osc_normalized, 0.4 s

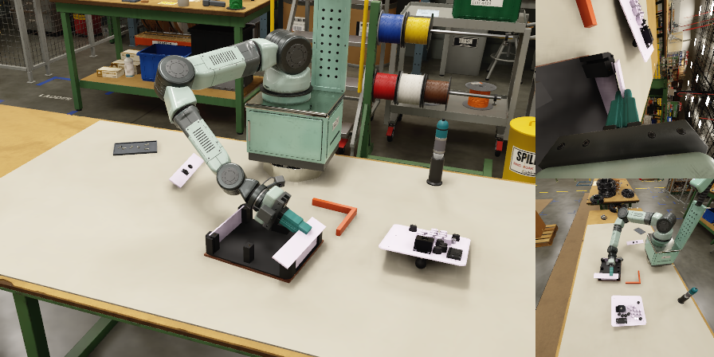R 459 174 69, 13 91 -40, 6 40 91, 2. Camera 1645 509 829, -84 -31 -45, -34 94 0

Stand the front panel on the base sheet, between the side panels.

[-0.020, -0.032, 0.183, -0.096, -0.080, 0.045, 1.00]
